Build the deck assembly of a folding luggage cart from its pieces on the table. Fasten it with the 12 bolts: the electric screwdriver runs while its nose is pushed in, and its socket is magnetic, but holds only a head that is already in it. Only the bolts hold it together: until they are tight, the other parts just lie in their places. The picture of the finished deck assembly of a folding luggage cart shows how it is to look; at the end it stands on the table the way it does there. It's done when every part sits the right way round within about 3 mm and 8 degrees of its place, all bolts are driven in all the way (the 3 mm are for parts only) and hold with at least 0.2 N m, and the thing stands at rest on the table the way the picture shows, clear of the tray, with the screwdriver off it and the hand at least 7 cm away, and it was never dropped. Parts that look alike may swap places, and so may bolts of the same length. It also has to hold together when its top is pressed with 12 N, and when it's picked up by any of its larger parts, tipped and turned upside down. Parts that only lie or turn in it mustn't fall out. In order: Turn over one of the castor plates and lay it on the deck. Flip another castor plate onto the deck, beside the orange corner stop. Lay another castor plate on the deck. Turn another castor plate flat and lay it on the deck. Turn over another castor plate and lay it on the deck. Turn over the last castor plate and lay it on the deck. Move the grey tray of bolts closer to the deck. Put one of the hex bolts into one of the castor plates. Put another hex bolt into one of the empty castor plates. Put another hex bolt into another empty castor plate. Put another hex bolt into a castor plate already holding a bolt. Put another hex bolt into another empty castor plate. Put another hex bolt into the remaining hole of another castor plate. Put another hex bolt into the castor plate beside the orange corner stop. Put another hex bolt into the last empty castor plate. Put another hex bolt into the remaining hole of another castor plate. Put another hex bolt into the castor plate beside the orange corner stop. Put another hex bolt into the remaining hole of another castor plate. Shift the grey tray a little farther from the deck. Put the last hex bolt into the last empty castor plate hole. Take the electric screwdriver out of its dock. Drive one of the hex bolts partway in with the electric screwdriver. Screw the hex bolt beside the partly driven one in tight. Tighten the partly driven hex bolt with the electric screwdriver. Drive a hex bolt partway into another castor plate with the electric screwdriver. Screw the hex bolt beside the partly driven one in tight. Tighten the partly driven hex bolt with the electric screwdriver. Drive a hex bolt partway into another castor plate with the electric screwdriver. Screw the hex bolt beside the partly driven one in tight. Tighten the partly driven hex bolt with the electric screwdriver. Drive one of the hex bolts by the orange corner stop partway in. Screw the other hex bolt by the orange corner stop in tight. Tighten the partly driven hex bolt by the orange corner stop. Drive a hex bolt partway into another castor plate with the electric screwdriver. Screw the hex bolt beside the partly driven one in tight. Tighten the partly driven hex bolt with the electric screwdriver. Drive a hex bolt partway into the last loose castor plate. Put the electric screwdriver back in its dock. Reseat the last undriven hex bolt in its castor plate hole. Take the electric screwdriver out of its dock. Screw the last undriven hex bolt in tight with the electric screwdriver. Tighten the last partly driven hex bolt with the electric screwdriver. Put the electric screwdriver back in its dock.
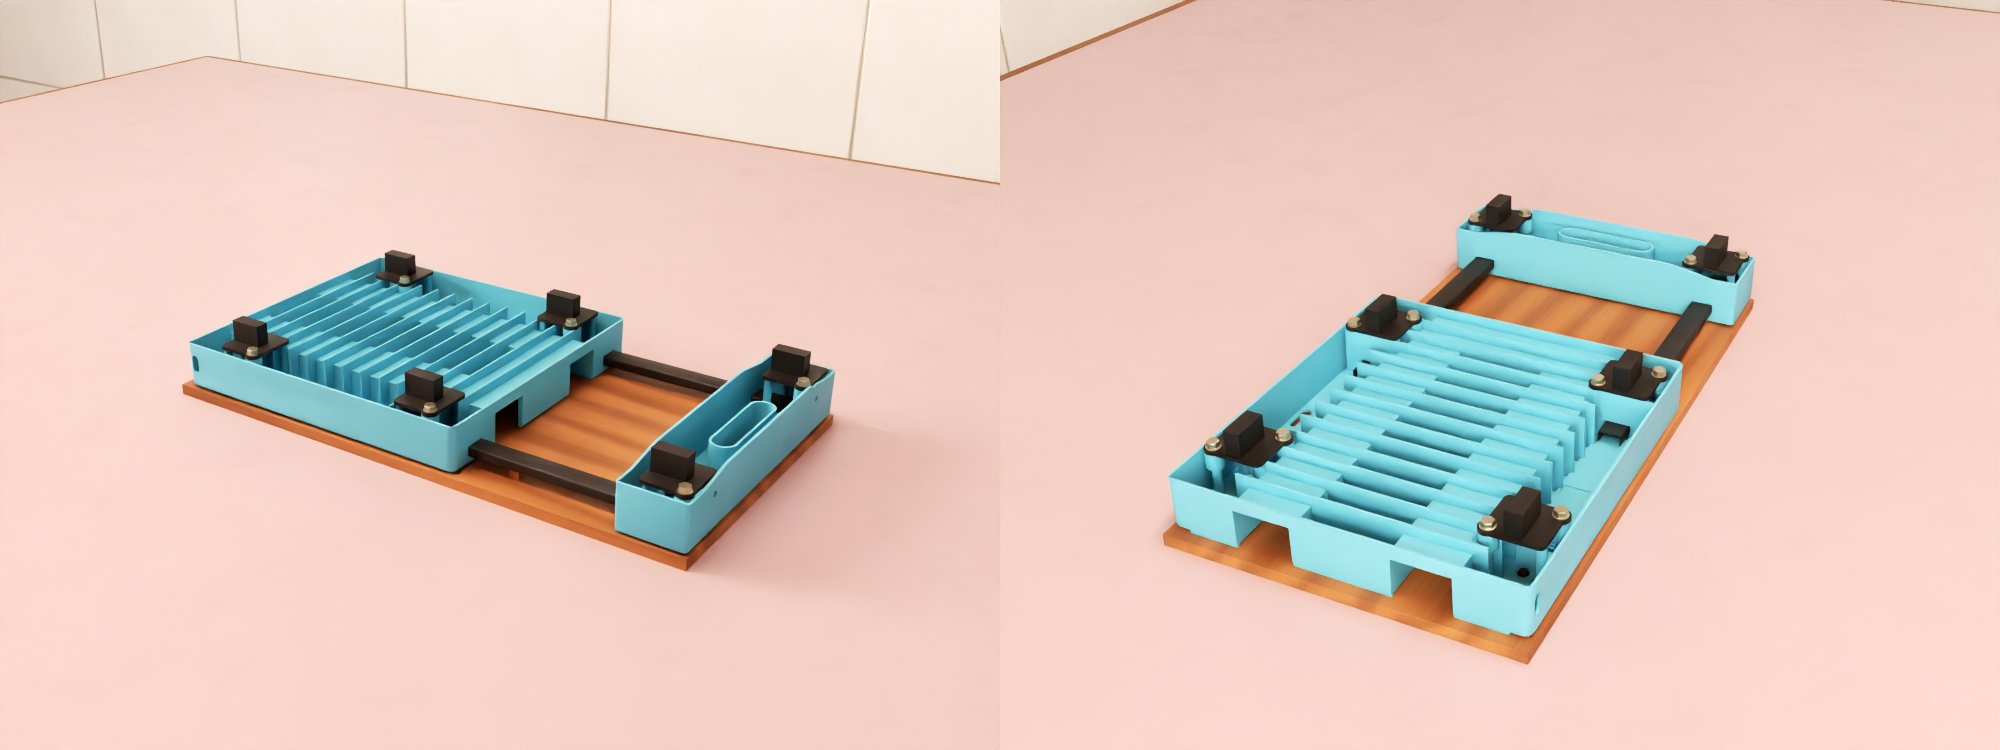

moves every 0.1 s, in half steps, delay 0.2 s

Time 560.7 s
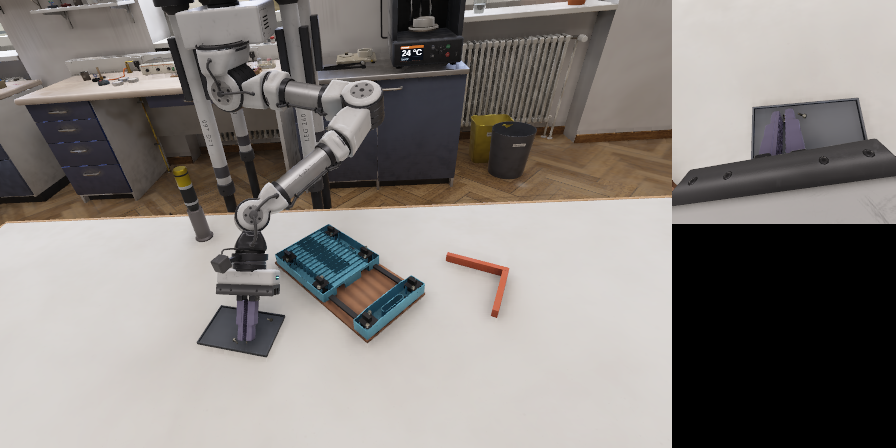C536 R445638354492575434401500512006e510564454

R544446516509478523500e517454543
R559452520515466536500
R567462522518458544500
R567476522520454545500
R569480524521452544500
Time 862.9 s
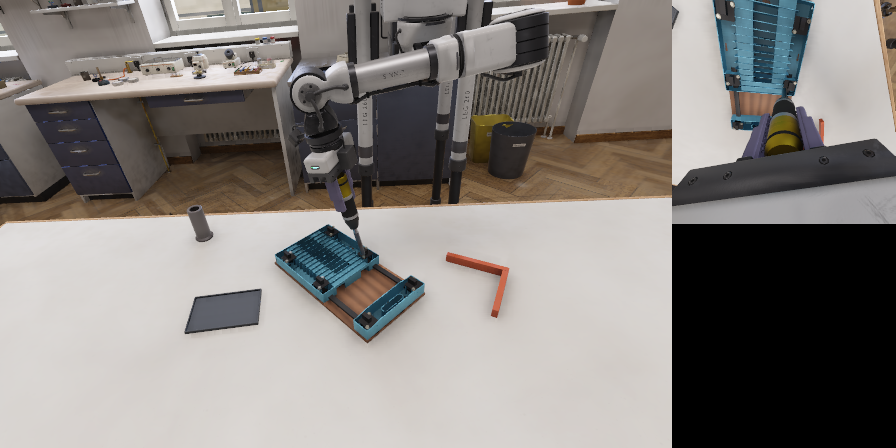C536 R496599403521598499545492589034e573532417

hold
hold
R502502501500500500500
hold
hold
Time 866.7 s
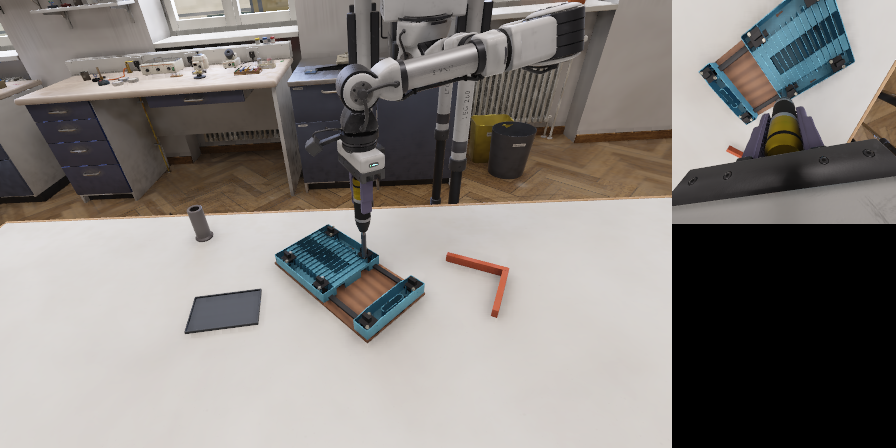C536 R504600402499600500478500597034e593534424

R500508500502580501500
R500508500500562500500
R499508502501534498500
hold
hold
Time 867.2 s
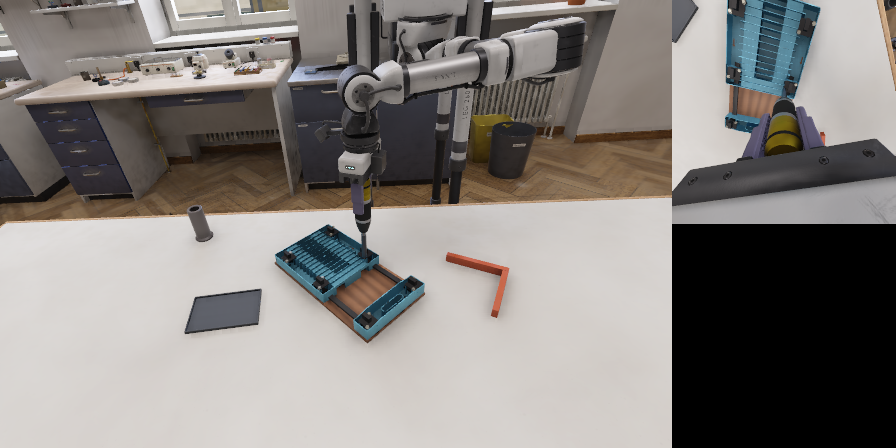C536 R505600402499600501544500590034e593537423

hold
R502508501
hold
R500508500
R500508500
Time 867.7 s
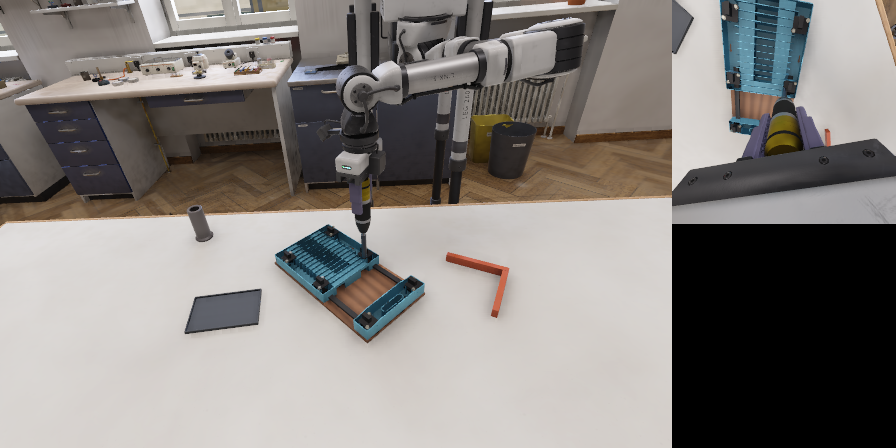C536 R505600402499600500546500589034e593537423

hold
hold
R500510500
hold
hold
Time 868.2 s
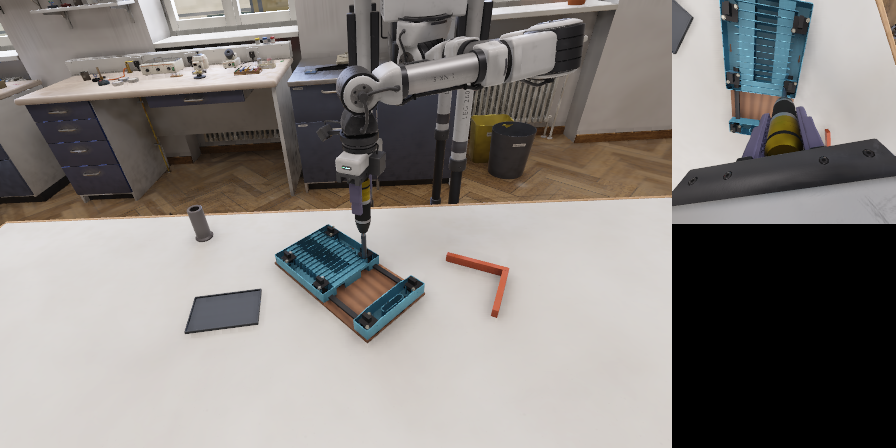C536 R505601402499600501546500589034e593538423

hold
R502508501
hold
hold
R500508500
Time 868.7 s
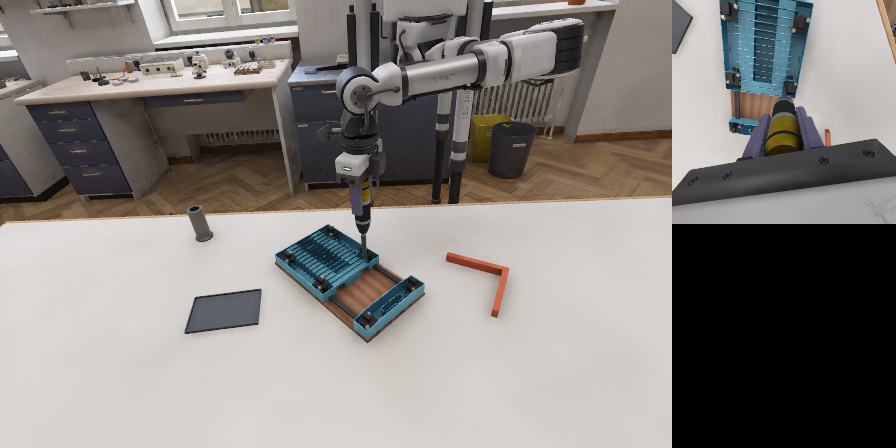C536 R505601402499600501546500589034e593538423

hold
R500510500
hold
hold
hold
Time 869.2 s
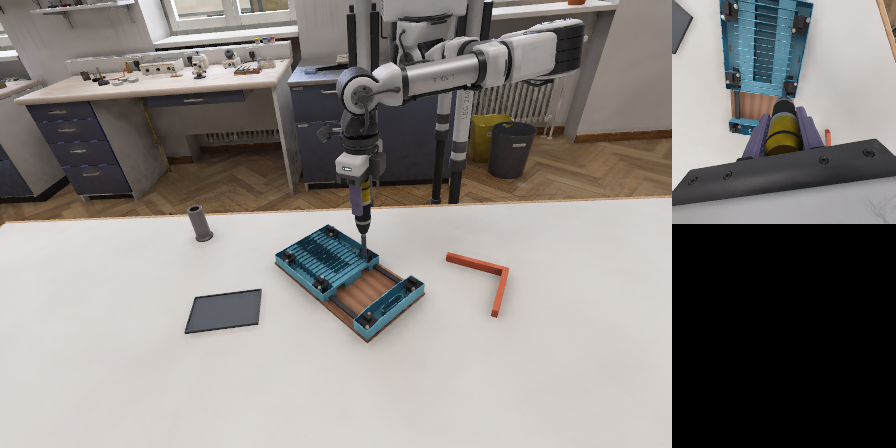C536 R505601402499600501546500589034e593538423

hold
hold
hold
hold
hold
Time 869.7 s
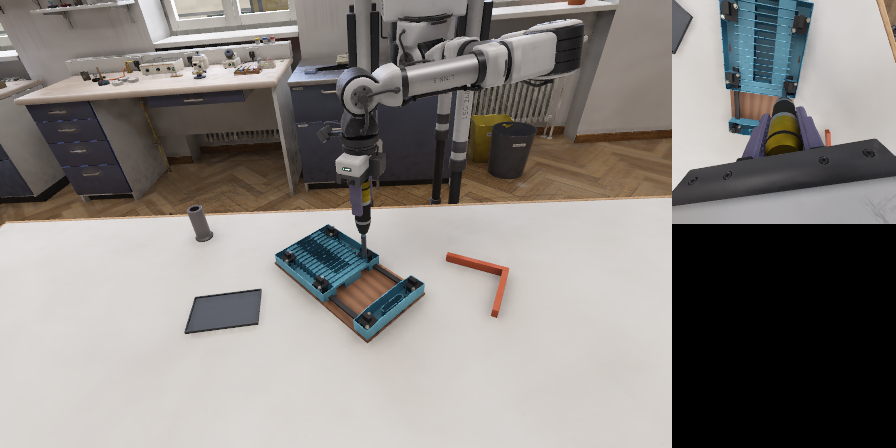C536 R505601402499600501546500589034e593538423

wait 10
R498508499
R492504494506500492500
R483502489510500485500
R473506483515500476500
R467508480519502471500
R464512480517502470500
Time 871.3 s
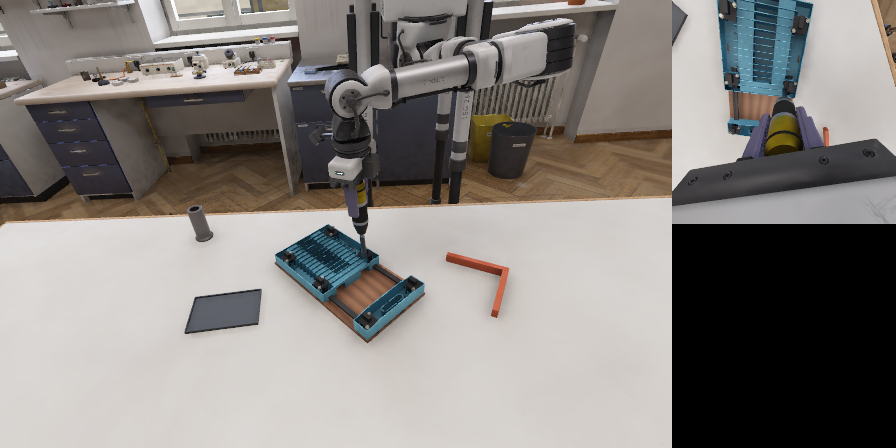C536 R501601399509599508545489589034e583537419

R467514483516500472500
R472514484516500474500e406500484
R479514488514500480500e423492493
R487510494507500488500
R494502498504500493500
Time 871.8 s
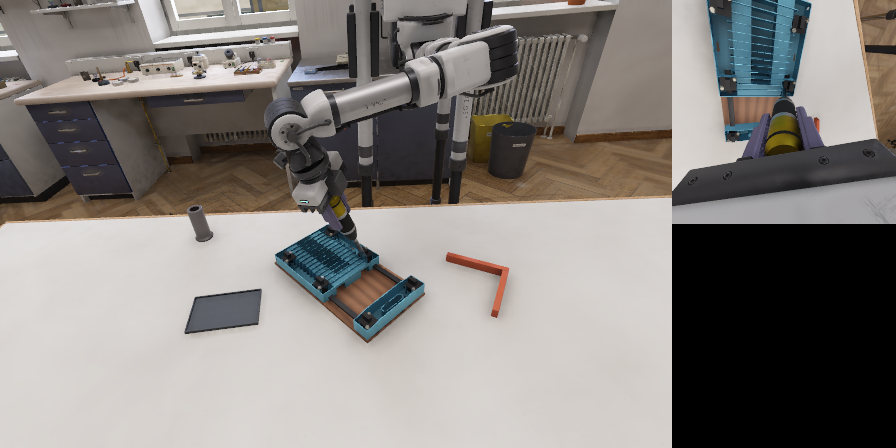C536 R493603395533592522540465585034e557536414

R498492499
R504480501502498501500
R509462508498498506500
R517454514494500510500
R529460524487500518500
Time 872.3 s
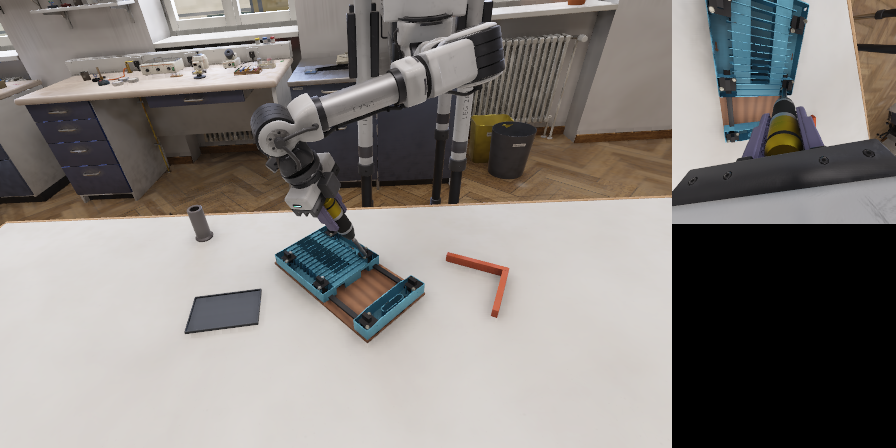C536 R493599395533591523540464585034e557534414

R540474533484500526500
R546484539481500531500e623496530
R544492537483500530500
R540498533485498527500
R531502528488500521500
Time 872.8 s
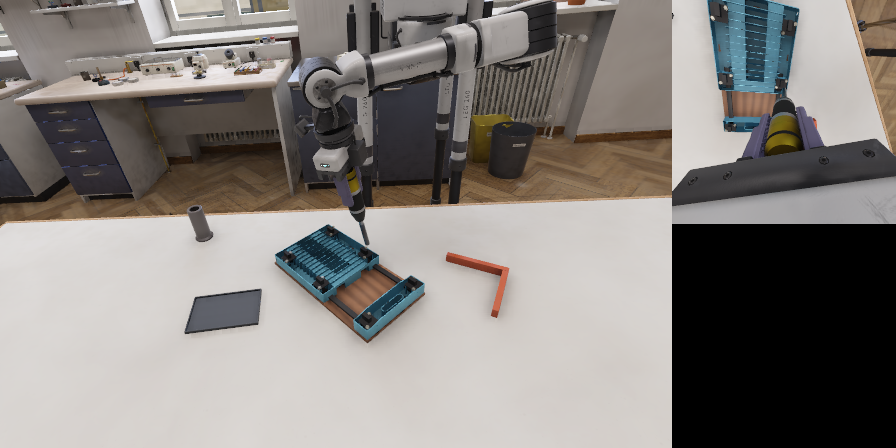C536 R503593403511599508546487588034e584530421

R522500521491500514500
R513498513496500507500
hold
hold
R500500500500500500500
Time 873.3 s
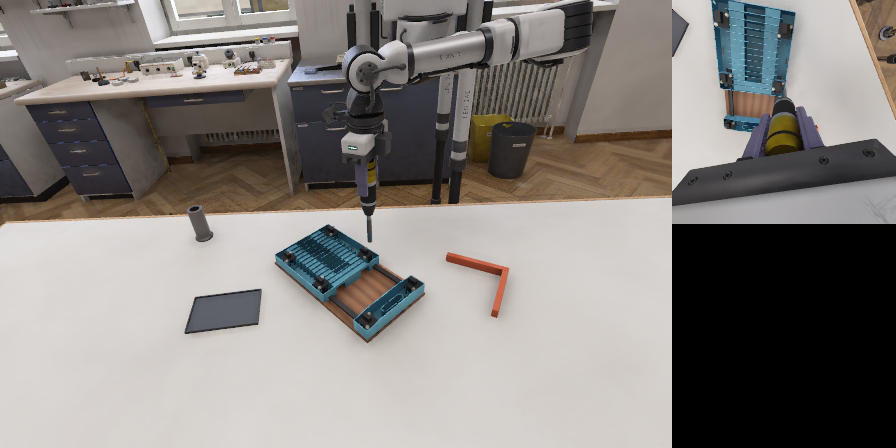C536 R508594408499600502546499589034e597531427

hold
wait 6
R500498500499500502500
hold
hold
hold
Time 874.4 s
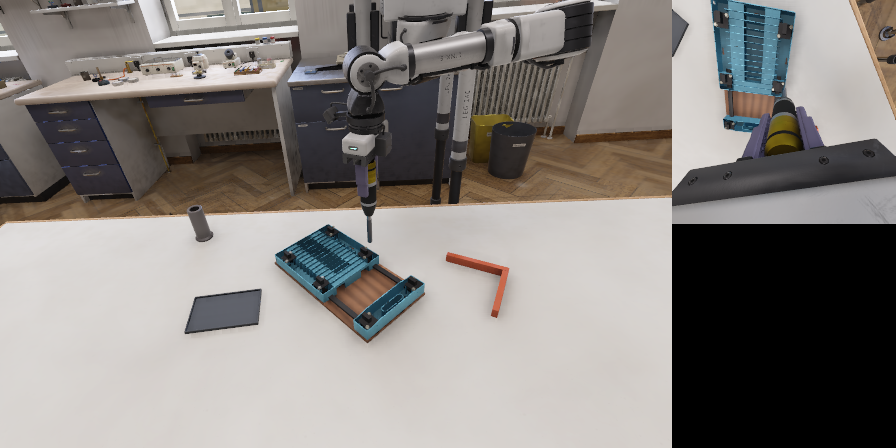C536 R508594408499600501546499589034e597531427

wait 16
R496502502
R493510505
R489518507
R491520505
R495516503
